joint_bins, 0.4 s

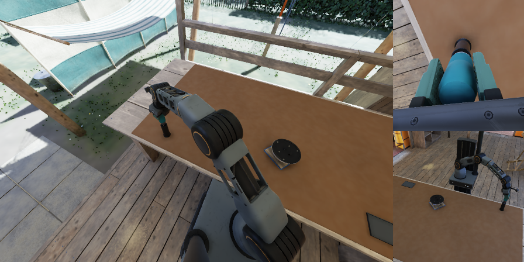R joints -61 49 62 8 50 157, 351 578 196, 5 33 -94, 98 -18 -1, 37. Torso joints 480. Base. Head 25 56. Camera 5 197 736, 51 24 -83, 42 -91 0

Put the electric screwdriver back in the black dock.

128 129 129 128 126 127 75 128 128 128 128 128 128
